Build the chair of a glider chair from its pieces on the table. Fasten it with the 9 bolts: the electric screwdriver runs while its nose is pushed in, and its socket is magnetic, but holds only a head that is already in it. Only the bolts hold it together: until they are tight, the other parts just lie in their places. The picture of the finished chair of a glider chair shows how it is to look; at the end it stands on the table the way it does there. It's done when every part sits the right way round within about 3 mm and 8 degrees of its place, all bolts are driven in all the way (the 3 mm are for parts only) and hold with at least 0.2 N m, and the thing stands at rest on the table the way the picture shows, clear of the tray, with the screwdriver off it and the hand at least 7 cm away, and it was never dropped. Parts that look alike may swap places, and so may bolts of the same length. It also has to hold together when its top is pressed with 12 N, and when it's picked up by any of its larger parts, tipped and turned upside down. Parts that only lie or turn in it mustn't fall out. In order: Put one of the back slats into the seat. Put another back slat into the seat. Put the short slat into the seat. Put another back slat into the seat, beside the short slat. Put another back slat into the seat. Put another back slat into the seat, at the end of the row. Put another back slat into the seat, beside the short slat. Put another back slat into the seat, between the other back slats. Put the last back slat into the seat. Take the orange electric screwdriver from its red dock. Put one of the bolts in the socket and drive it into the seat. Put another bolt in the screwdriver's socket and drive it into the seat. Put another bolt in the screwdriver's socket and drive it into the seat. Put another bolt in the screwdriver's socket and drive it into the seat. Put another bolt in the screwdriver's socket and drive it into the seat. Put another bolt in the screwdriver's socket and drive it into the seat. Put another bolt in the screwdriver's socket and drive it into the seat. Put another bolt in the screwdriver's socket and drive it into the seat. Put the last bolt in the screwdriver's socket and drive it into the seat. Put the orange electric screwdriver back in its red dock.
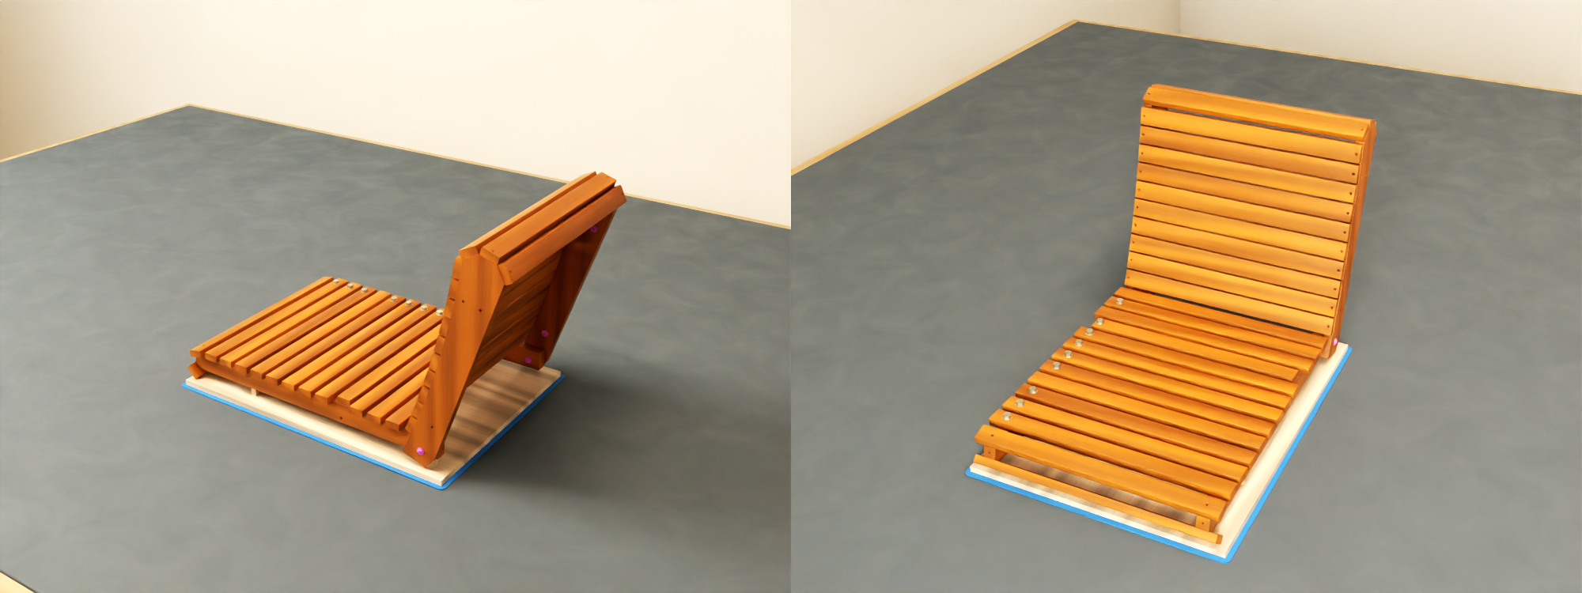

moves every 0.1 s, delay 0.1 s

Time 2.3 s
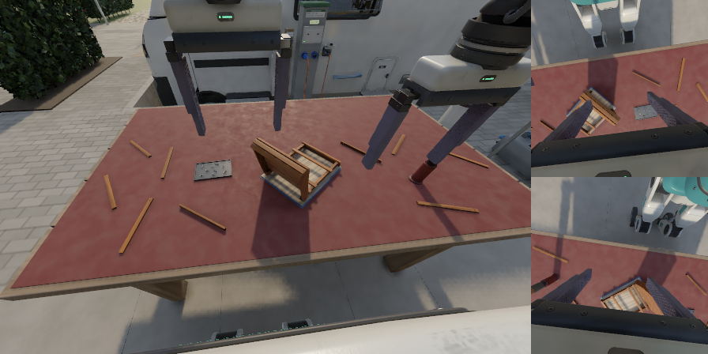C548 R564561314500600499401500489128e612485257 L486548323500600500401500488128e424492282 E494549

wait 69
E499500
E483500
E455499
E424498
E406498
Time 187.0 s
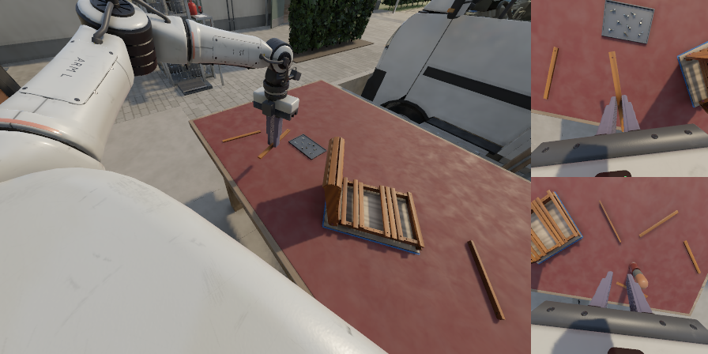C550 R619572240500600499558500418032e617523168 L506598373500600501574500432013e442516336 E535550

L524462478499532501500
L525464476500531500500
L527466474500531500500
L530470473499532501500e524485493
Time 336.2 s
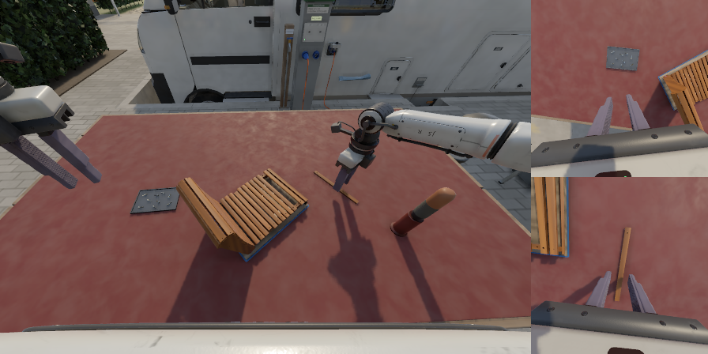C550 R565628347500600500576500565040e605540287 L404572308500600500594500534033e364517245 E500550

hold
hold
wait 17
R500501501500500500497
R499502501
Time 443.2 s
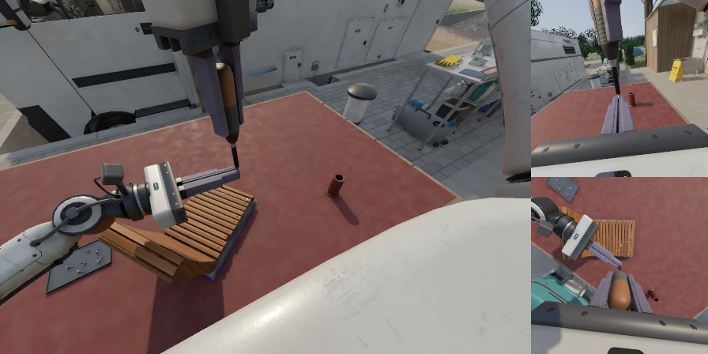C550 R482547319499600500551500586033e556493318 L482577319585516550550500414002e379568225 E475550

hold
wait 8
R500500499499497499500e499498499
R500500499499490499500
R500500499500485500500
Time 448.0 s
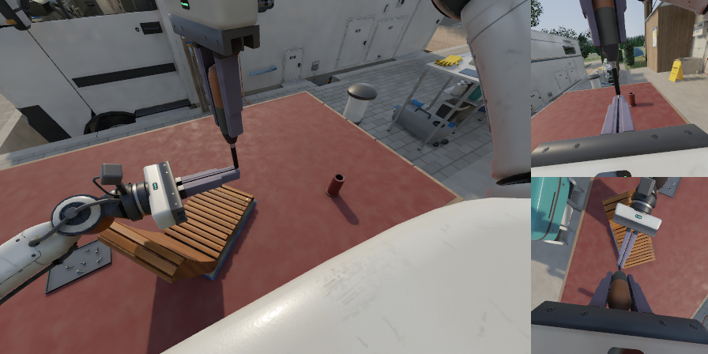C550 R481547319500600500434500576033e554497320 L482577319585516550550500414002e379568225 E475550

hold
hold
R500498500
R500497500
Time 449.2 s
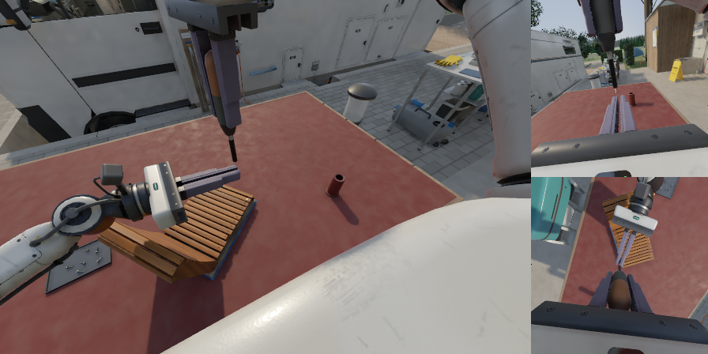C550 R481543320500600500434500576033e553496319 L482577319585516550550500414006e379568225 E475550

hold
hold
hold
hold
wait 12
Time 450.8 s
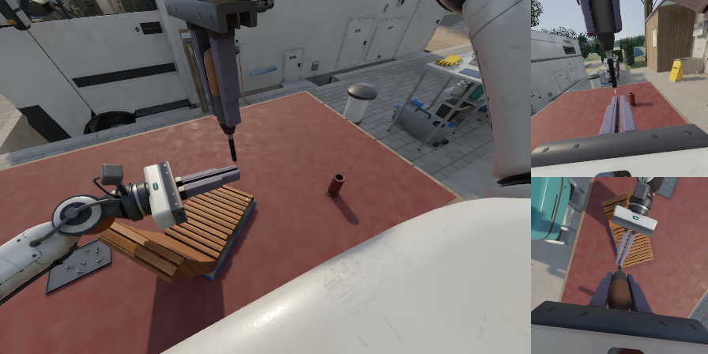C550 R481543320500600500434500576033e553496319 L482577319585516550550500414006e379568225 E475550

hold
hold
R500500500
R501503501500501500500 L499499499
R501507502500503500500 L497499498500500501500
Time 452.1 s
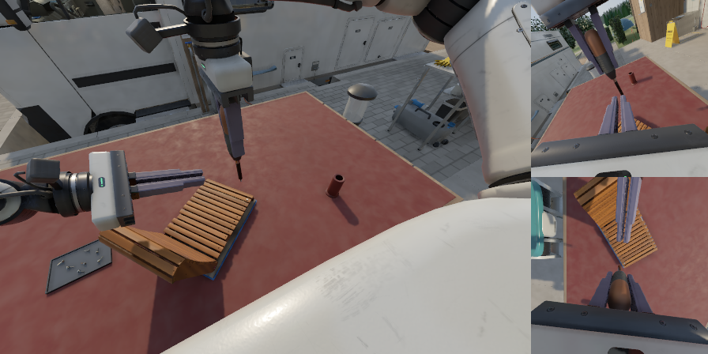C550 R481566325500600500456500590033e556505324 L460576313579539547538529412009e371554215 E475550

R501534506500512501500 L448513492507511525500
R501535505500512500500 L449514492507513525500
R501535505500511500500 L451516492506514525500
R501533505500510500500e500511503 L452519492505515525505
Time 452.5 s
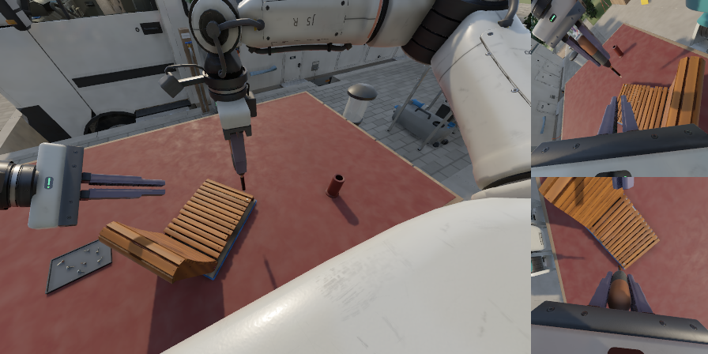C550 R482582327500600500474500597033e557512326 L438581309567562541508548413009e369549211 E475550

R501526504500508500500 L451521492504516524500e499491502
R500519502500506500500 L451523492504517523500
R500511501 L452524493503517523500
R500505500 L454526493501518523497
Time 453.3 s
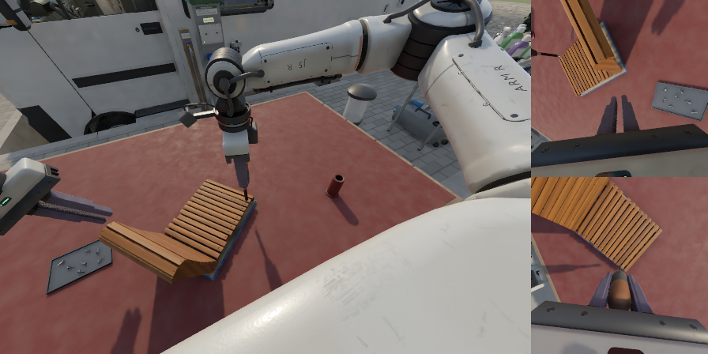C550 R482596329500600500487500599033e556517327 L397602302530593521434536434011e369546214 E475550

L469539495495520519500
L474541496495519518500e504505515
L483536497495516514500
L490528498497512510500
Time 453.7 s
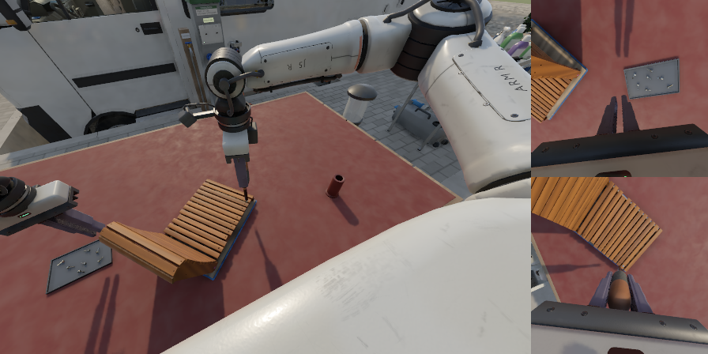C550 R482596329500600500487500599033e556517327 L382621300505600508409508459011e371548220 E475550

L495519498498506506500
L499510499499502502500
L500503500
hold
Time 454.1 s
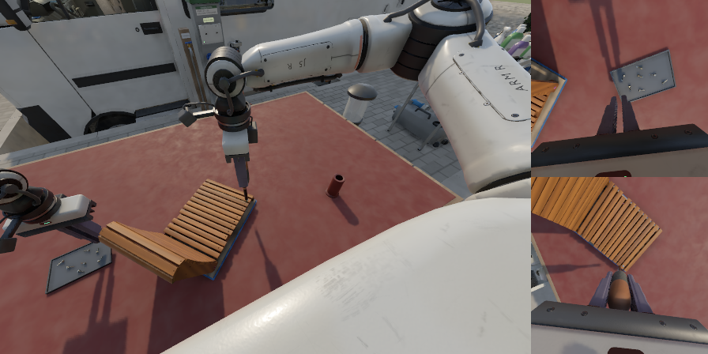C550 R482596329500600500487500599033e556517327 L380628299499600505406500467011e372550222 E475550

hold
hold
L500500500
hold
hold
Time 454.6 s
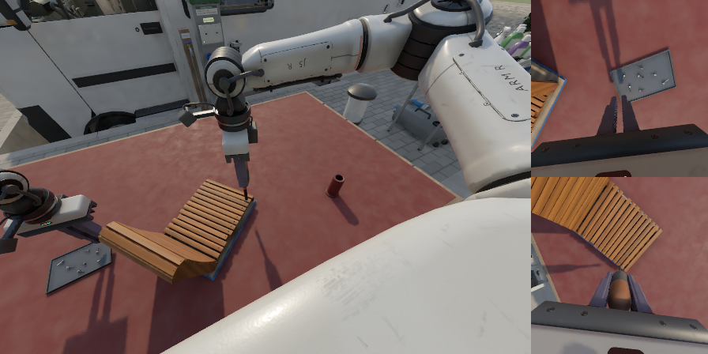C550 R482596329500600500487500599033e556517327 L380628299499600505406500467011e372550222 E475550

hold
hold
hold
hold
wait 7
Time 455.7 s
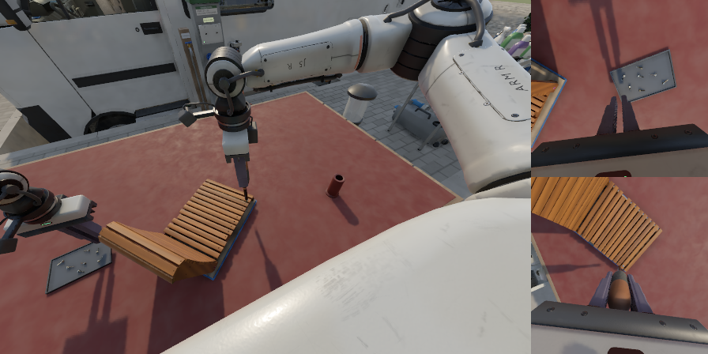C550 R482596329500600500487500599033e556517327 L380628299499600505406500467011e372550222 E475550

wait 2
R499499500
R496501499
R494504499
R495505499
R498504499
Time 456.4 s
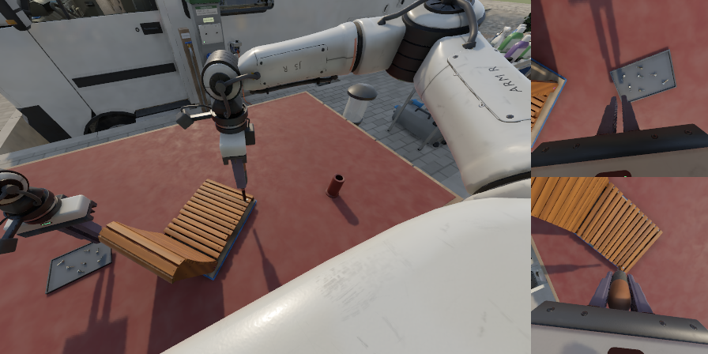C550 R481598328500600500487500599033e554518328 L380628299499600505406500467011e372550222 E475550

R499502500
R500502500
R500503500
R500503500
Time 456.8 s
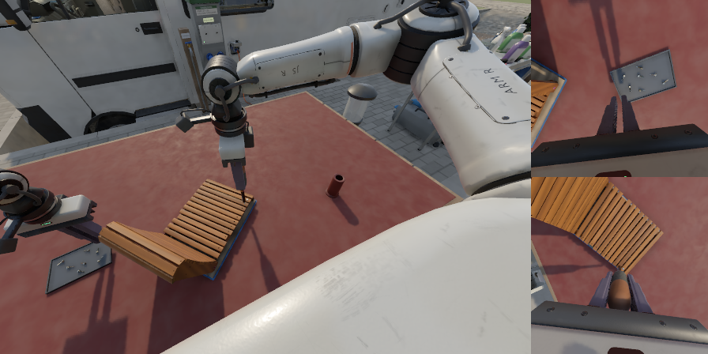C550 R480599328500600500487500599033e554518328 L380628299499600505406500467011e372550222 E475550

hold
hold
hold
hold
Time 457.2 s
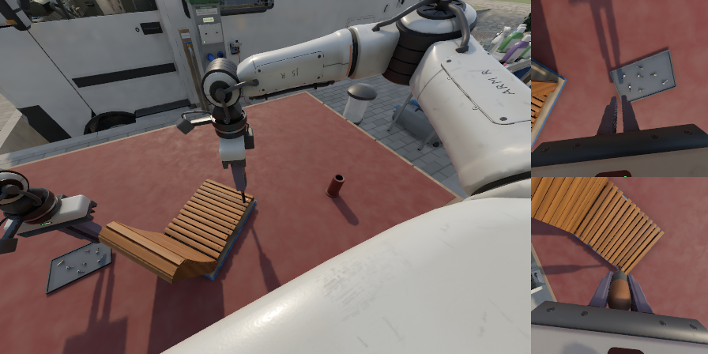C550 R480600328500600500487500599033e554519328 L380628299499600505406500467011e372550222 E475550

hold
hold
hold
hold
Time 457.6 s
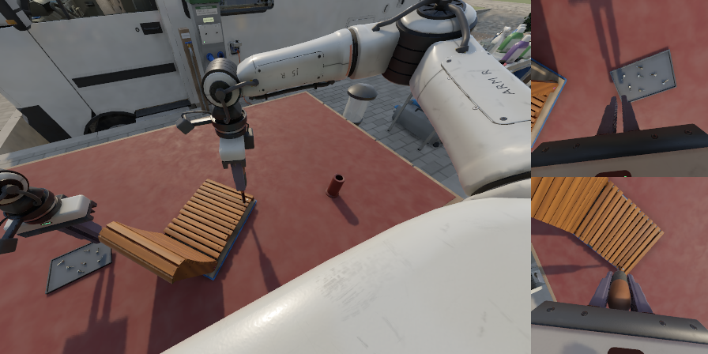C550 R480600328500600500487500599033e554519328 L380628299499600505406500467011e372550222 E475550

hold
R500500499
R500502499
R500504499
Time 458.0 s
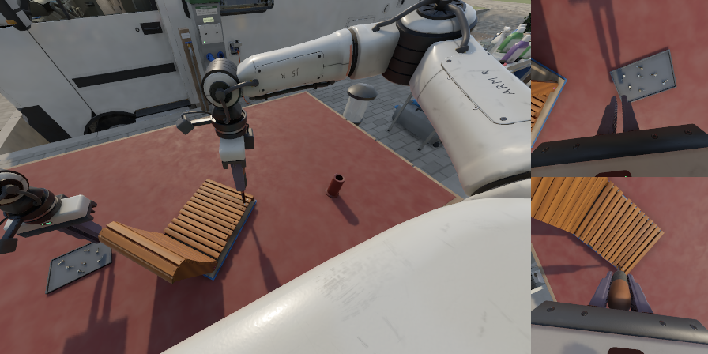C550 R480600328500600500487500599033e554519328 L380628299499600505406500467011e372550222 E475550

R501504500
R501504500
R501506500
R501506500
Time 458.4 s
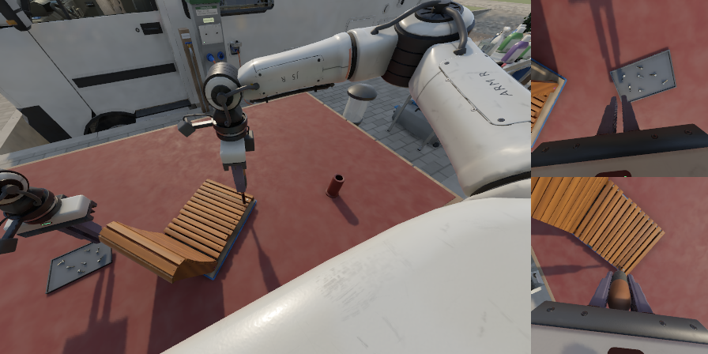C550 R480601328500600500487500599033e554520328 L380628299499600505406500467011e372550222 E475550

hold
R502504500
R502504501
hold
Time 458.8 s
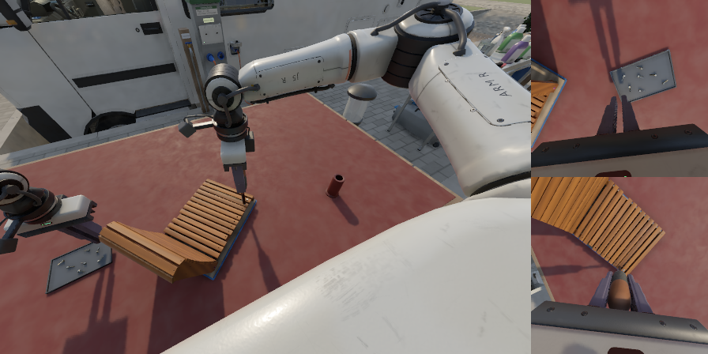C550 R480602328499600500487500599033e554520328 L380628299499600505406500467011e372550222 E475550

R502504500
hold
R501504499
hold
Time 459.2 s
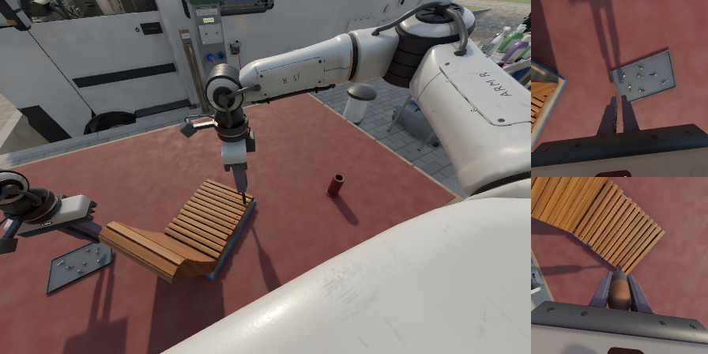C550 R481602329499600500487500599033e554520328 L380628299499600505406500467011e372550222 E475550

hold
R500504499
hold
hold
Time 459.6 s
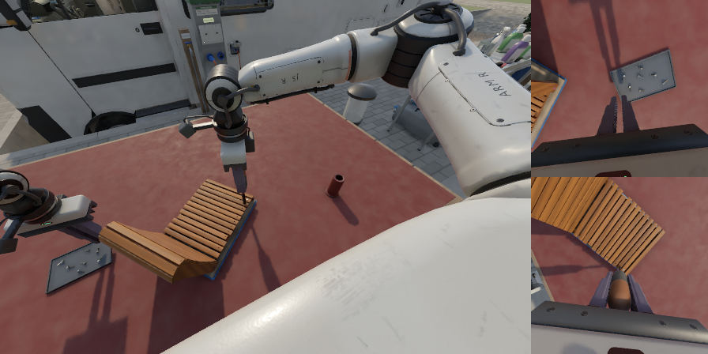C550 R480602328500600500487500599033e554520328 L380628299499600505406500467011e372550222 E475550

R501504500
hold
hold
R501504500
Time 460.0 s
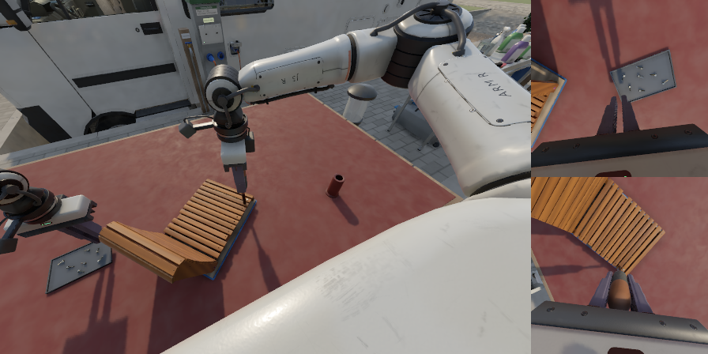C550 R481602329500600500487500599033e554520328 L380628299499600505406500467011e372550222 E475550

hold
hold
hold
hold
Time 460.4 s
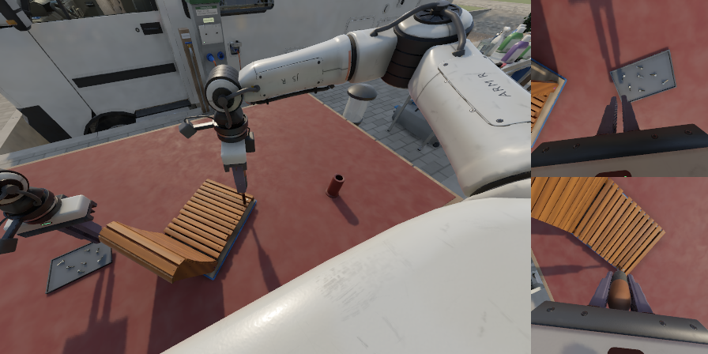C550 R481602329500600500487500599033e554520328 L380628299499600505406500467011e372550222 E475550

hold
hold
hold
hold
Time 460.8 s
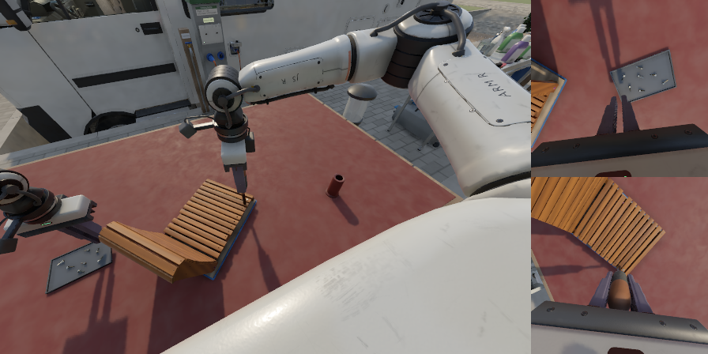C550 R481602329500600500487500599033e554520328 L380628299499600505406500467011e372550222 E475550

hold
hold
hold
hold
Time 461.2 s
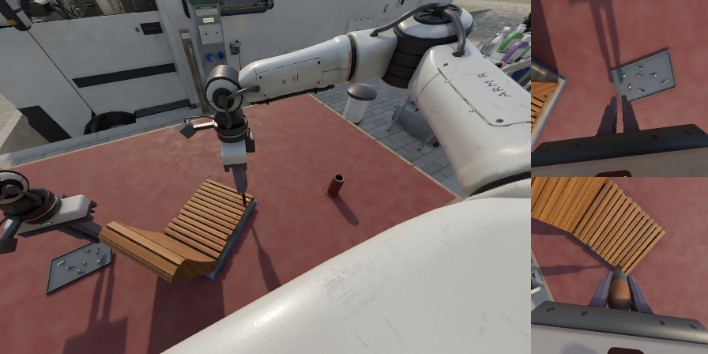C550 R481602329500600500487500599033e554520328 L380628299499600505406500467011e372550222 E475550

hold
R501504500
R501505500
R501506500
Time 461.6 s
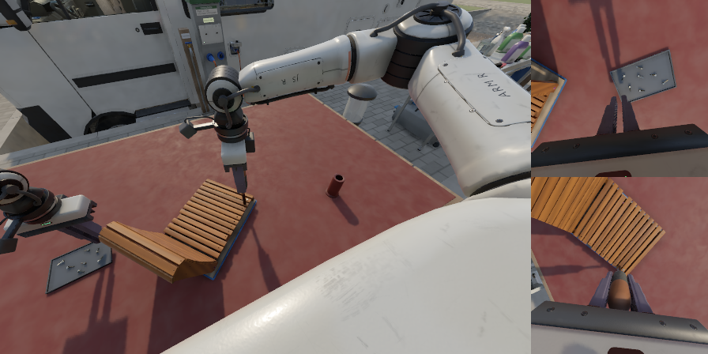C550 R481602329500600500487500599033e554520328 L380628299499600505406500467011e372550222 E475550

hold
R501506499
hold
hold
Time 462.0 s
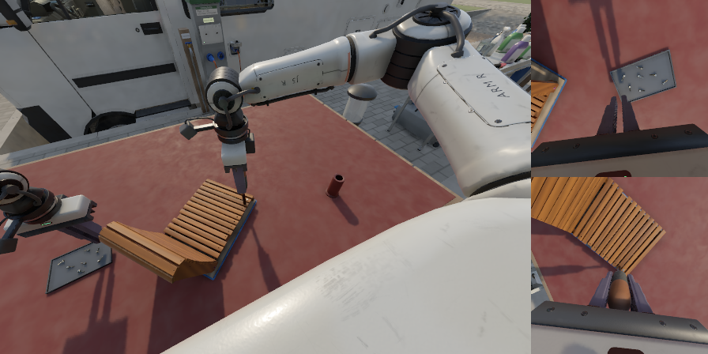C550 R481603329500600500487500599033e554520328 L380628299499600505406500467011e372550222 E475550

R501505500
hold
hold
hold
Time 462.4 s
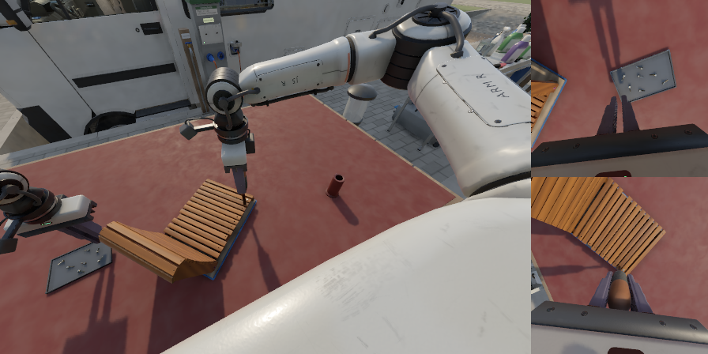C550 R481603329500600500487500599033e554520328 L380628299499600505406500467011e372550222 E475550

hold
hold
hold
hold
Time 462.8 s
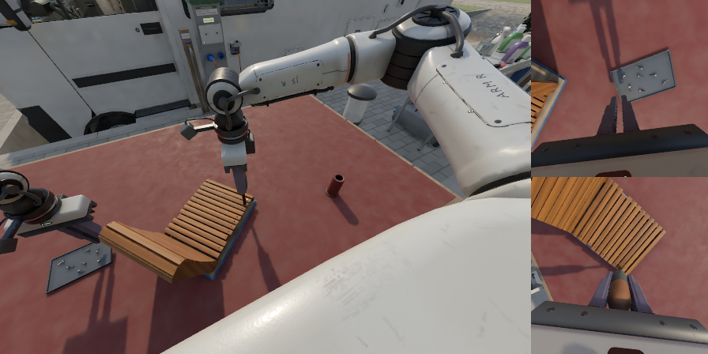C550 R481603329500600500487500599033e554520328 L380628299499600505406500467011e372550222 E475550

hold
hold
R501505500500501500500
hold
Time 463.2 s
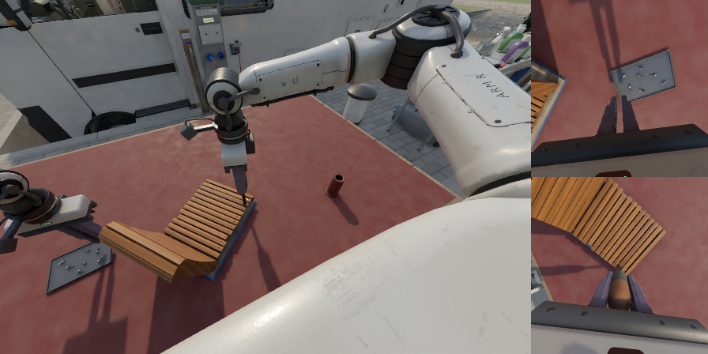C550 R481603329500600500487500599033e554520328 L380628299499600505406500467011e372550222 E475550

hold
R501505500
hold
hold
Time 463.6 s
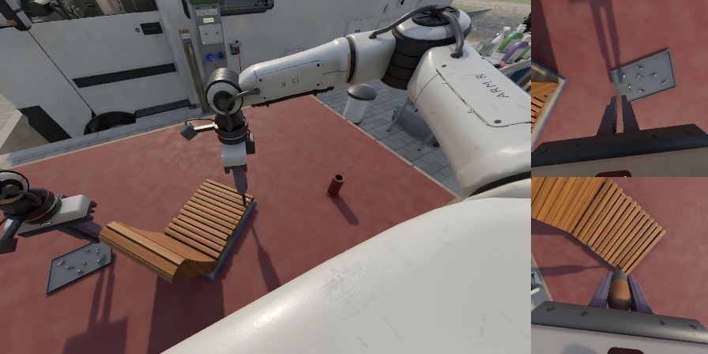C550 R481603329500600500487500599033e554520328 L380628299499600505406500467011e372550222 E475550

hold
hold
hold
hold
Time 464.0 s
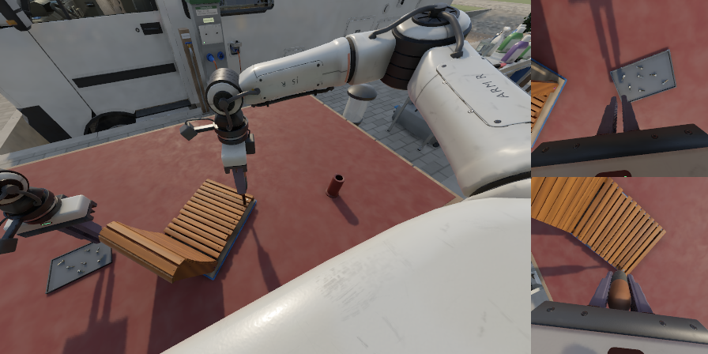C550 R481603329500600500487500599033e554520328 L380628299499600505406500467011e372550222 E475550

hold
hold
hold
hold
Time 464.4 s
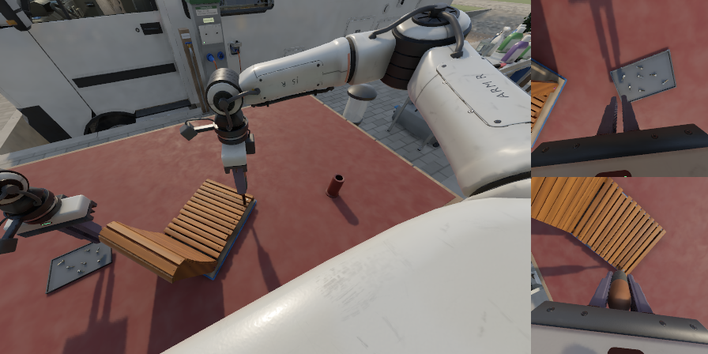C550 R481603329500600500487500599033e554520328 L380628299499600505406500467011e372550222 E475550

hold
hold
hold
hold
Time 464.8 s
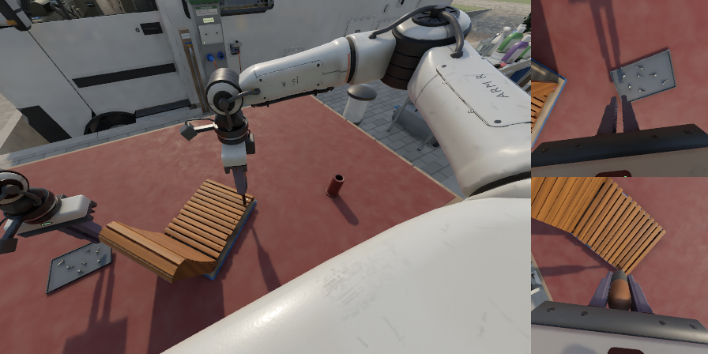C550 R481603329500600500487500599033e554520328 L380628299499600505406500467011e372550222 E475550

hold
hold
hold
hold
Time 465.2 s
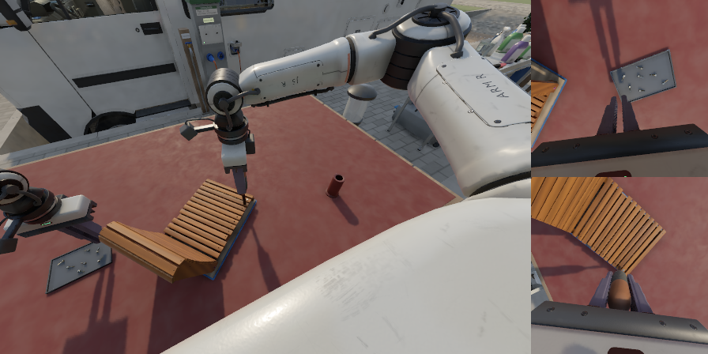C550 R481603329500600500487500599033e554520328 L380628299499600505406500467011e372550222 E475550

hold
hold
hold
hold
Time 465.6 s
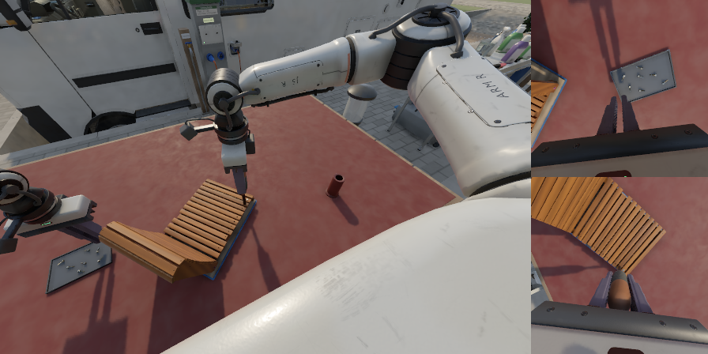C550 R481603329500600500487500599033e554520328 L380628299499600505406500467011e372550222 E475550

hold
hold
hold
hold
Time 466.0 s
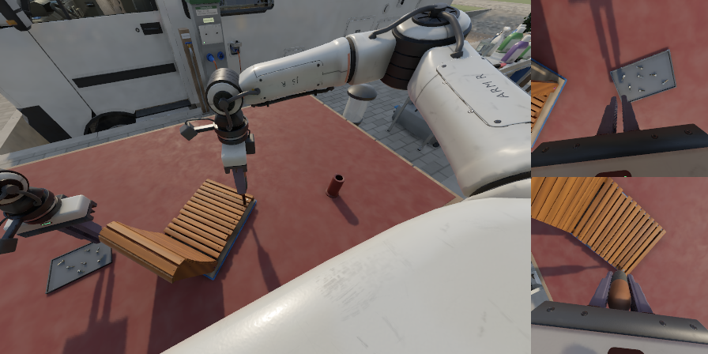C550 R481603329500600500487500599033e554520328 L380628299499600505406500467011e372550222 E475550

hold
hold
hold
hold
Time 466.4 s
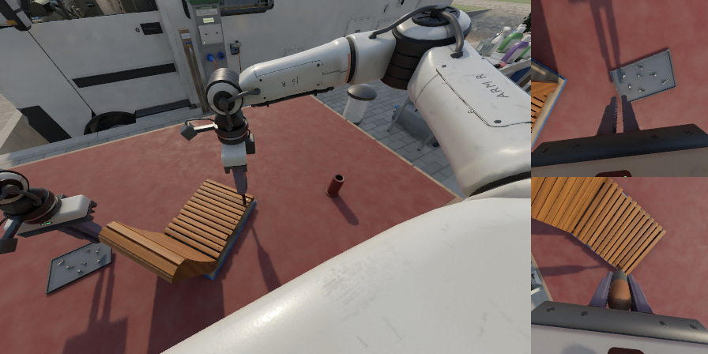C550 R481603329500600500487500599033e554520328 L380628299499600505406500467011e372550222 E475550

hold
hold
hold
hold
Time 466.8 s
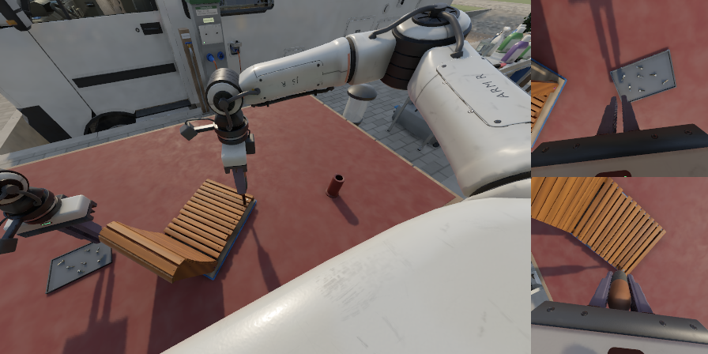C550 R481603329500600500487500599033e554520328 L380628299499600505406500467011e372550222 E475550

hold
hold
hold
hold
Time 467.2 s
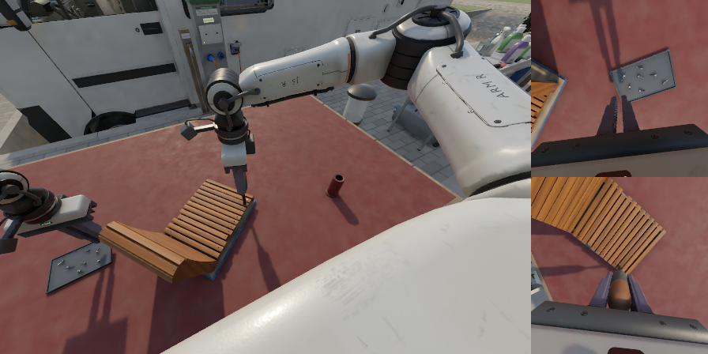C550 R481603329500600500487500599033e554520328 L380628299499600505406500467011e372550222 E475550

hold
hold
hold
hold
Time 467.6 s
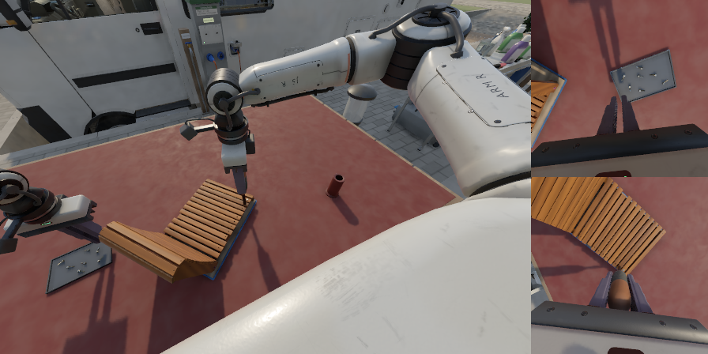C550 R481603329500600500487500599033e554520328 L380628299499600505406500467011e372550222 E475550

hold
hold
hold
hold
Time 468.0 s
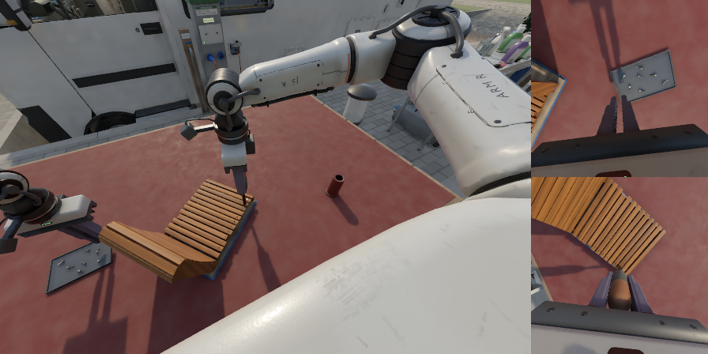C550 R481603329500600500487500599033e554520328 L380628299499600505406500467011e372550222 E475550

hold
hold
hold
hold
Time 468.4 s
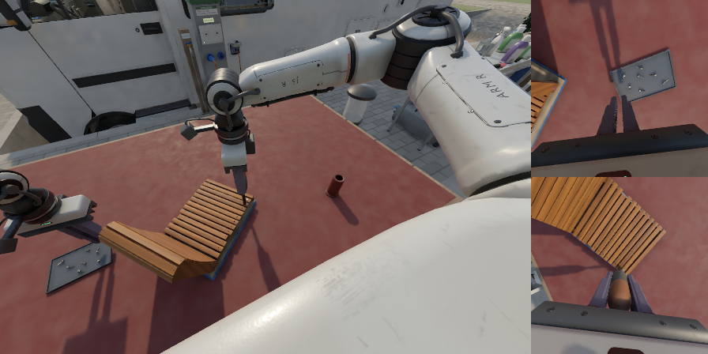C550 R481603329500600500487500599033e554520328 L380628299499600505406500467011e372550222 E475550

hold
hold
hold
hold
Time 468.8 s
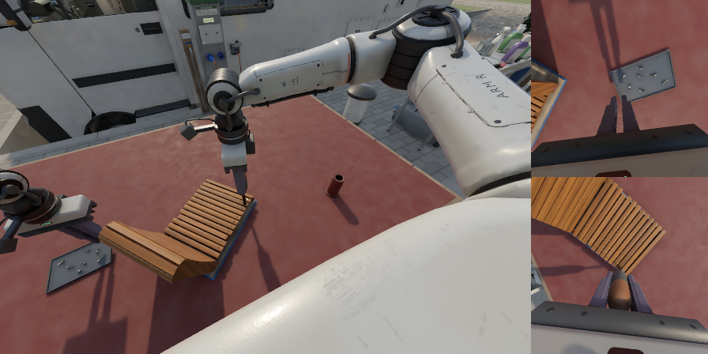C550 R481603329500600500487500599033e554520328 L380628299499600505406500467011e372550222 E475550

hold
hold
hold
hold
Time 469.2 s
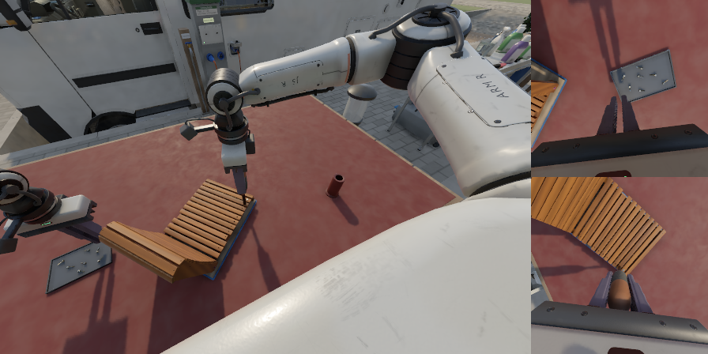C550 R481603329500600500487500599033e554520328 L380628299499600505406500467011e372550222 E475550

hold
hold
hold
hold
